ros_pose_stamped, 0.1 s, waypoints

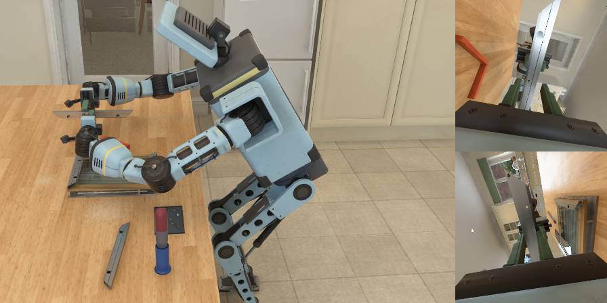R 644 -101 178, 0 100 0, 0 0 -100, 23. L 610 -51 176, -1 -100 0, 0 0 100, 40. Base. Camera 345 1801 1043, -12 -87 -48, -99 12 4
right_pose: {position: {x: 0.6442, y: -0.1007, z: 0.1777}, orientation: {x: -0.707, y: 0.000, z: 0.001, w: 0.708}}
right_gripper: {position: 0.0230}
left_pose: {position: {x: 0.6105, y: -0.0509, z: 0.1763}, orientation: {x: 0.706, y: -0.003, z: -0.001, w: 0.708}}
left_gripper: {position: 0.0399}
base: {forward: 0.0000, left: 0.0000, turn_left: 0.000}

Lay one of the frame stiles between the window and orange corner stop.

right_pose: {position: {x: 0.6442, y: -0.1014, z: 0.1783}, orientation: {x: -0.706, y: -0.001, z: 0.002, w: 0.708}}
right_gripper: {position: 0.0000}
left_pose: {position: {x: 0.6103, y: -0.0684, z: 0.1781}, orientation: {x: 0.709, y: -0.001, z: -0.002, w: 0.705}}
left_gripper: {position: 0.0409}
base: {forward: 0.0002, left: 0.0000, turn_left: 0.000}
